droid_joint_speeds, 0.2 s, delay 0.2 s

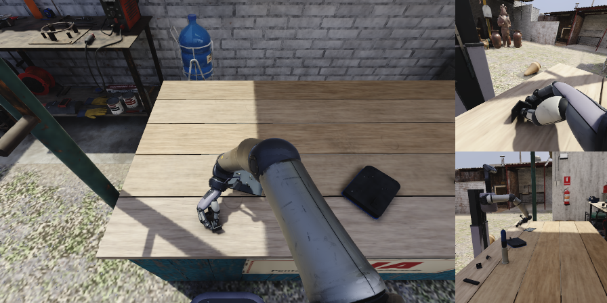R joints 98 -14 12 65 -153 77 87, 352 47 17, -65 -25 -72, -36 93 0, 0, tips 13 34 104, 20 45 105, 6 43 105, -9 34 53. Torso joints 739. Base. Head 0 50. Camera 128 -1 647, 64 0 -77, 0 -100 0

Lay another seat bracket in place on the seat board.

[0.40, 0.09, 0.17, 0.59, -0.07, -0.59, -0.51, 1.00, 0.000, 0.000, 0.000, 0.000, 0.000, 0.000, 0.000, 0.000, 0.000, 0.000, 0.000, 0.000, -0.003, 0.000, 0.000, 0.00, 0.00, 0.00]
